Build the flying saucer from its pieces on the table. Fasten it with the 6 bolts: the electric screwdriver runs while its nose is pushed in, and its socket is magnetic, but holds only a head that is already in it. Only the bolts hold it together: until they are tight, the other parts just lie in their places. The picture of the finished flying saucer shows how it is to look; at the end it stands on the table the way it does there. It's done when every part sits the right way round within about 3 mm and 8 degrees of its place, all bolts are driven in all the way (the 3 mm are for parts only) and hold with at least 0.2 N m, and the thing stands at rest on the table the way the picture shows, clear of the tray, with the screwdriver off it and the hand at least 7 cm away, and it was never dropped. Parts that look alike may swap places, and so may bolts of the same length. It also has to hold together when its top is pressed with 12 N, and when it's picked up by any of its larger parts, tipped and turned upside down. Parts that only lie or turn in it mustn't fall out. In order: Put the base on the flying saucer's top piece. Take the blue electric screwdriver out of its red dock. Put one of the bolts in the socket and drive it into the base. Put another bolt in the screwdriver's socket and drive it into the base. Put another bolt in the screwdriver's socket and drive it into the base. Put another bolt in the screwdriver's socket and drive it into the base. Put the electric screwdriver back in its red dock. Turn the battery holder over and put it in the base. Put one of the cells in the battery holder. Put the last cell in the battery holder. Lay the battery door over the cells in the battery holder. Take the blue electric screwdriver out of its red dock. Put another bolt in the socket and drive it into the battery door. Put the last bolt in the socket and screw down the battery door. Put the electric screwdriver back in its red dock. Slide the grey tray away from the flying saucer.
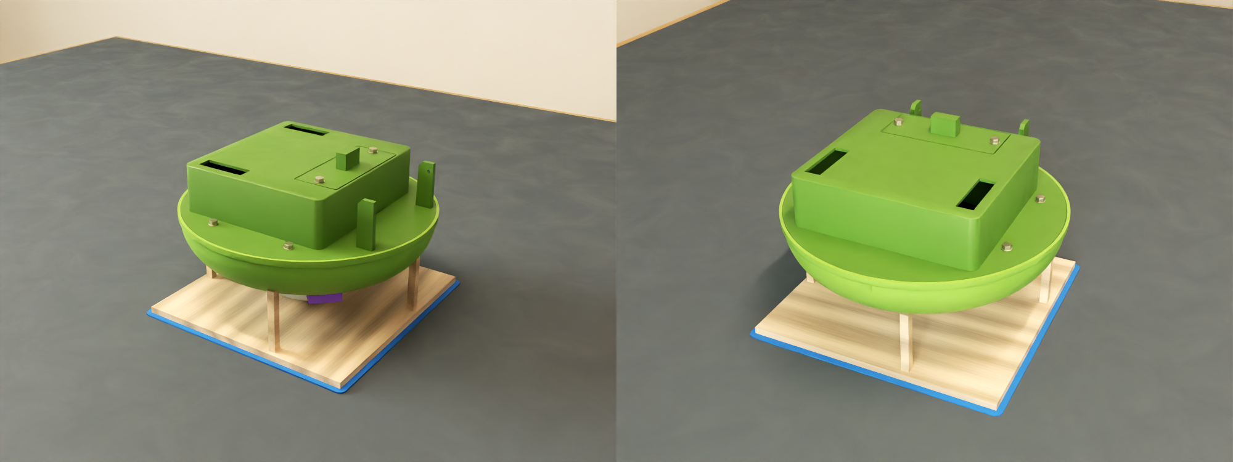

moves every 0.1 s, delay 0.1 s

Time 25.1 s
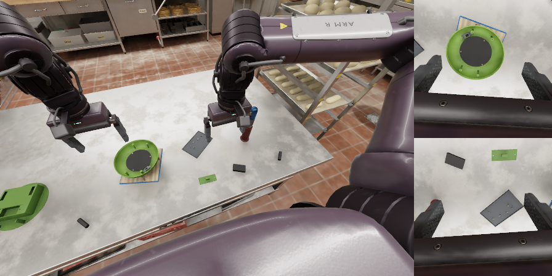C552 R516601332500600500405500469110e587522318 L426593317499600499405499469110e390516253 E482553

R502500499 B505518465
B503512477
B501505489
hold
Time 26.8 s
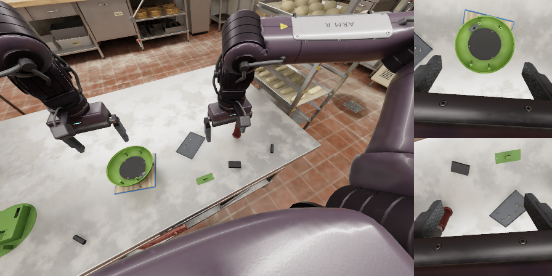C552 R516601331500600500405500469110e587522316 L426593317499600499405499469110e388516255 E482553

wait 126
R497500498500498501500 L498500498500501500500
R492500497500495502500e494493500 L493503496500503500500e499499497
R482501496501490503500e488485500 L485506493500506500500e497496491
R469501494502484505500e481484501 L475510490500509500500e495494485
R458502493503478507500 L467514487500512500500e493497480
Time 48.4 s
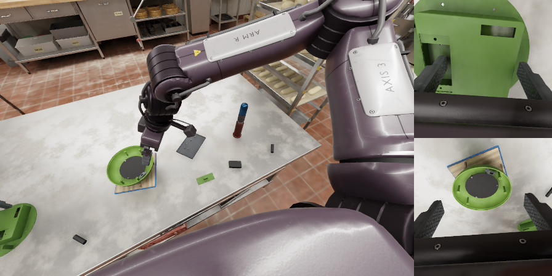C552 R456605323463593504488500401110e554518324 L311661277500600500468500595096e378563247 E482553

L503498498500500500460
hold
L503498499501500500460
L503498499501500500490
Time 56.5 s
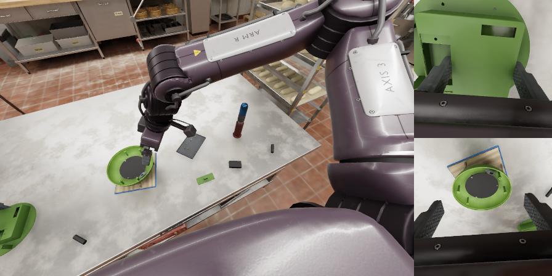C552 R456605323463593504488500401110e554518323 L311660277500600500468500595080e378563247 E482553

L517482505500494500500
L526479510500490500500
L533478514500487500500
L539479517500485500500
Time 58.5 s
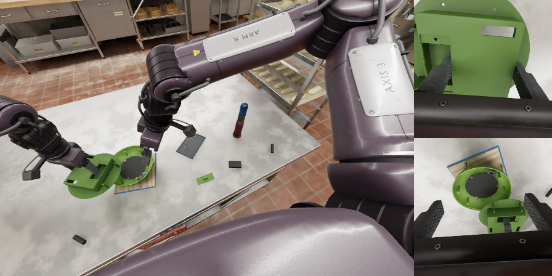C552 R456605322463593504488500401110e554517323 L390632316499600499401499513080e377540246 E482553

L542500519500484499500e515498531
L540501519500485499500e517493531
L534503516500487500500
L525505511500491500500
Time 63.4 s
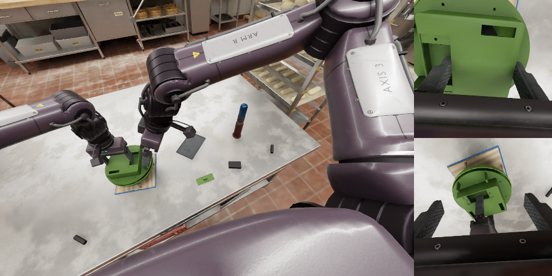C552 R456606322463593504488500401110e553518323 L413639328497600500402497482080e386543265 E482553

L501503499
L501502499e504499504
hold
L502499499
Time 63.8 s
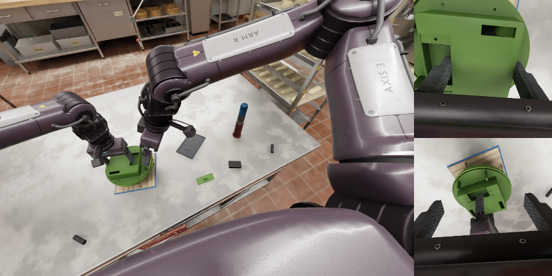C552 R456605322463593504488500401110e554517323 L413640328497600500402497482080e387541265 E482553

L503499499
L503499498
L504499499
L503499499
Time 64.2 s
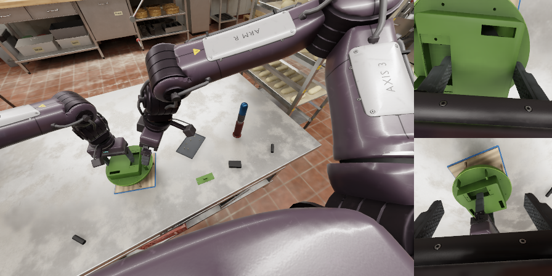C552 R456605322463593504488500401110e554518323 L414640328497600500402497482080e387541266 E482553

hold
L503500499500500499500
L502501499499500498500
L502501499
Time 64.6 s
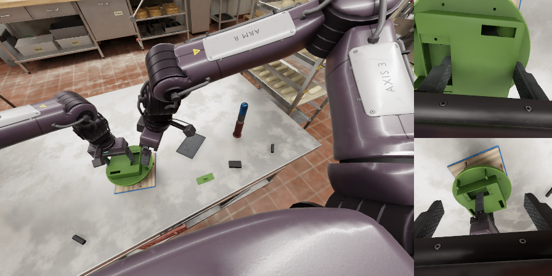C552 R456605322463593504488500401110e554518323 L414640328498600500402498482080e387541266 E482553

L502501499500500498500
L502501499
L502501499
L501501499
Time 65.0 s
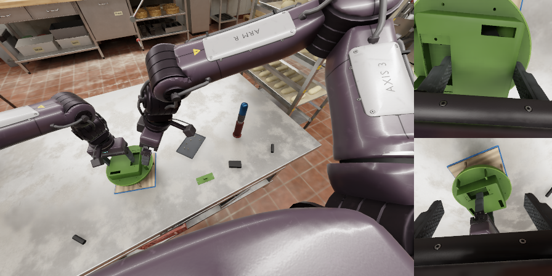C552 R456605322463593504488500401110e554518323 L414641328500600500402500482080e387542265 E482553

hold
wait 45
L501502499500500500514
hold
hold
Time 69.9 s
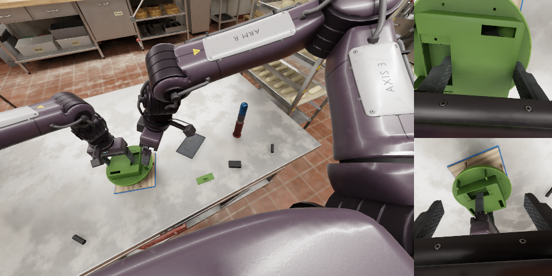C552 R456605322463593504488500401110e553518323 L414641328500600500402500482080e386542265 E482553

hold
hold
hold
L501497499
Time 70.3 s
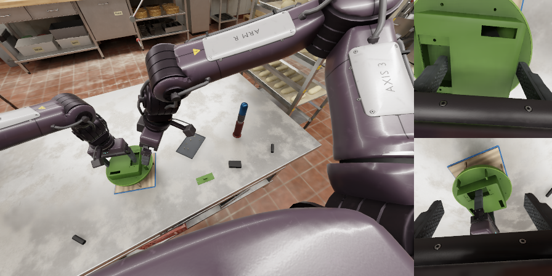C552 R456605322463593504488500401110e554518323 L414641327500600500402500482094e387543265 E482553

L501495499
L501491499
L501485499
L501479499
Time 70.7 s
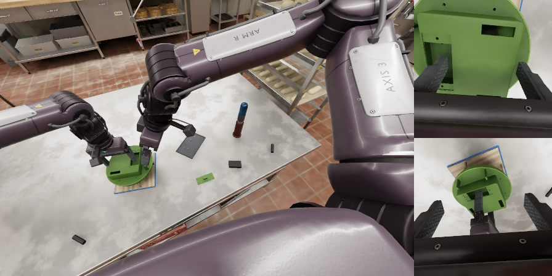C552 R456605322463593504488500401110e554518323 L414638327500600500402500482094e386541264 E482553

L502475499
L502474499e503483501
L501479499
L501486499e505487503
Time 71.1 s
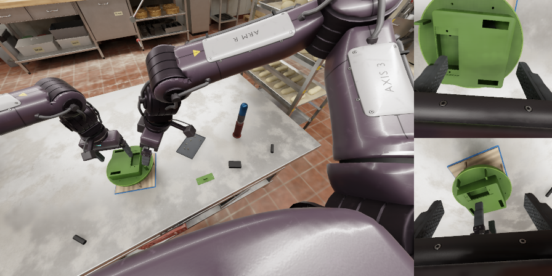C552 R456606322463593504488500401110e553518323 L414629328500600500402500482094e386536263 E482553

hold
L501497500
hold
hold
hold
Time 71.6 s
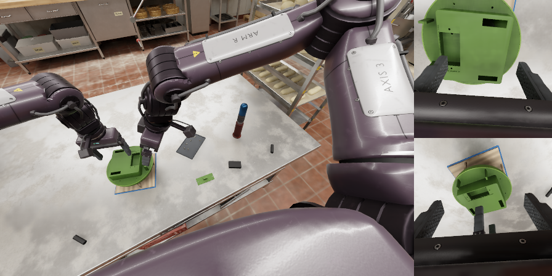C552 R456606322463593504488500401110e553518323 L414627328500600500402500482094e386534263 E482553

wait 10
B500498499
B502491497
B505478492
B508464487
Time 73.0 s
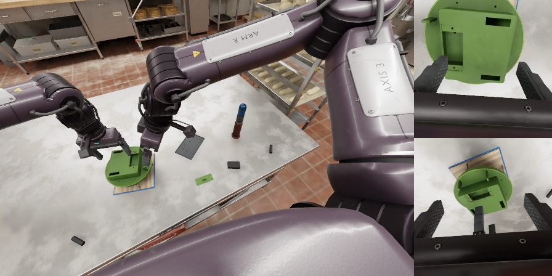C552 R456606323464593505489500401110e554518324 L414627328501600500402501482094e387534263 E482553

B511453483
B512446481
B512442479
B512442479
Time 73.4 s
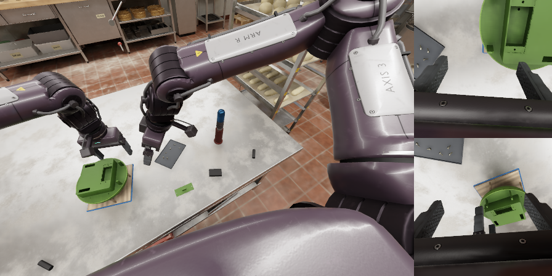C552 R457606323463593504488500401110e551518322 L415627328500600500402500482094e384534260 E482553

L498499496500500500500 B512446480
B510453483
B508464487
L499499498 B506476491
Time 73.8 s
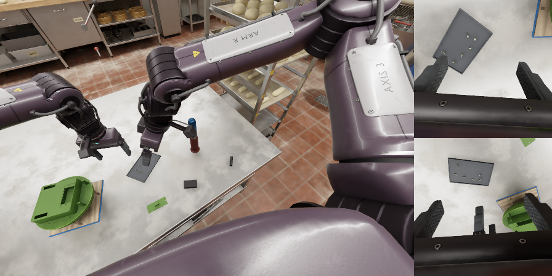C553 R456606322463593504488500401110e550518322 L413627327500600499402500482094e383534260 E482553

B503489495
hold
hold
hold
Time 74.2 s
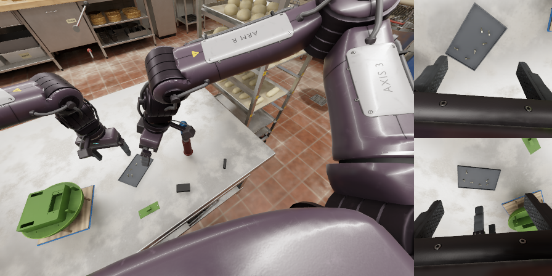C552 R455606322463593504489500401110e553518323 L413627327500600499402500482094e386534262 E482553

hold
hold
hold
hold
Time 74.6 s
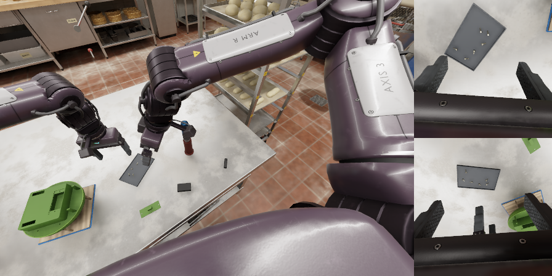C552 R456606322463593504488500401110e553518323 L414627328500600499402500482094e386534263 E482553

hold
hold
hold
hold
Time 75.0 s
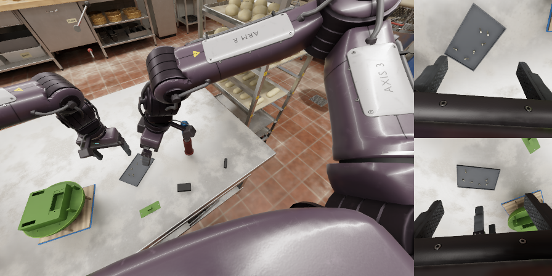C552 R456606322463593504488500401110e554518323 L414627327500600499402500482094e387534263 E482553

hold
hold
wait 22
R504499500 L504498500500502500500
R509499502500500499500 L509496503500505500500
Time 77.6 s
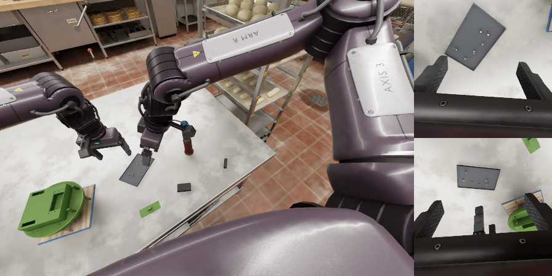C552 R456606322463593504488500401110e553518323 L414627327500600499402500482094e386534263 E482553

R518499506500500497500 L518493508500511500476
R527499510499500495500 L529490513500519501500
R536498513499500494500 L537488517500524501500
R544498516499500493500e523494495 L543486521501528500500e531489527
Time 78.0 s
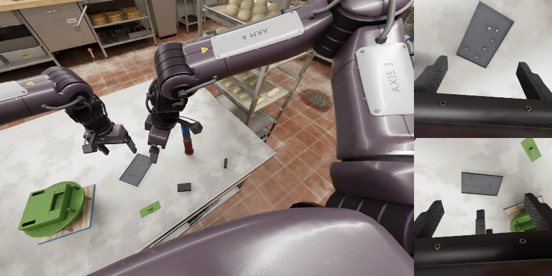C552 R463605325467594504488500401110e558518323 L421625331500600499400500499094e391532268 E482553

R547498517499500492500 L546485522501530500500
R546497517499500491500 L546484520500530500500
R546498517499500491500e519495493 L545485520500530500500
R546498517499500492500 L544486521501530500500
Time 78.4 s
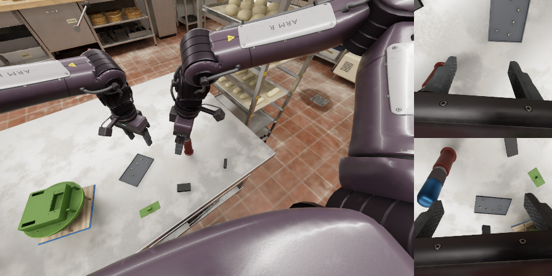C552 R482605332479598502489500401110e569516320 L440618341500600499409500542070e405527279 E482553

R547497516500500491500 L544486520501530500500
R547497516500500491500e513495492 L544484520500530500500e551491517
R543497516499500492500 L542485520500528500500
R537497514499500493500 L538487518501526500500
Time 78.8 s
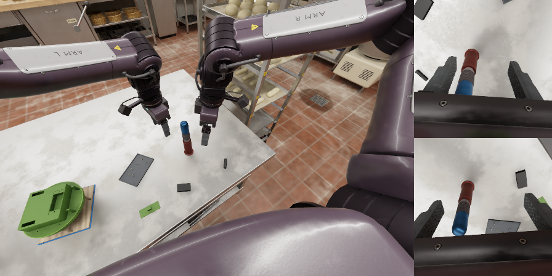C552 R503604340491600501489500401110e578514316 L460612350500600499438500579070e425523287 E482553

R529498510500500494500 L529490513501521500500
R518499505500500496500 L518493508501514500500
R509498502500500497500 L508496503501507500500
R502498500 L502498500
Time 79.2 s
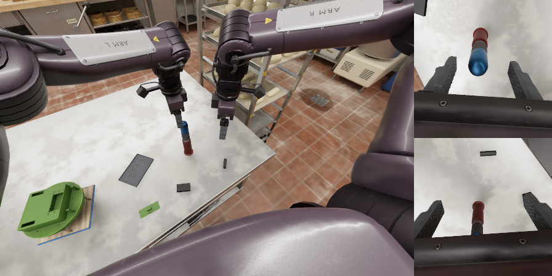C552 R516603345499600499489499401110e581513314 L473608357499600500466500594070e440522290 E482553

R499499499
L500500498500500500500
L500500498
hold
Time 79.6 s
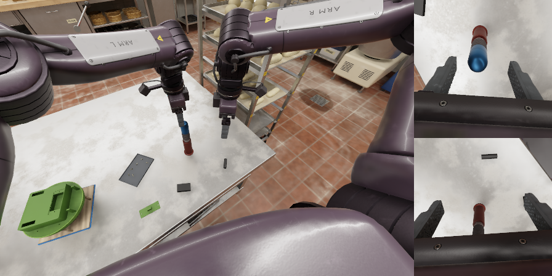C552 R517603346500600500489500401110e582513314 L474607358499600501468499595070e442522290 E482553

hold
hold
hold
hold
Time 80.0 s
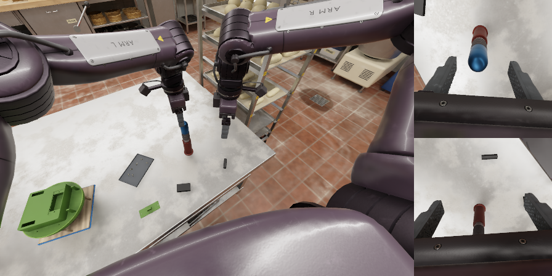C552 R517603346500600500489500401110e581513314 L474607358499600500468499595070e442522290 E482553

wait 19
L499500498500500500490
L501504498
L503510497
L505519497
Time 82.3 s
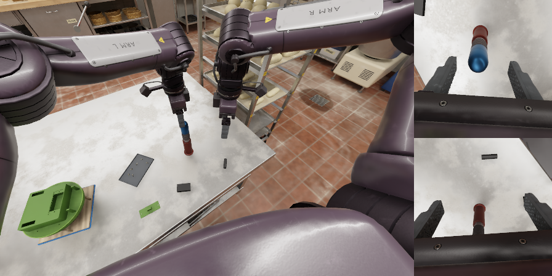C552 R517603346500600500489500401110e581513314 L475609358499600500468499595069e442523290 E482553

L507528497
L506532497
L504532497
L502529497
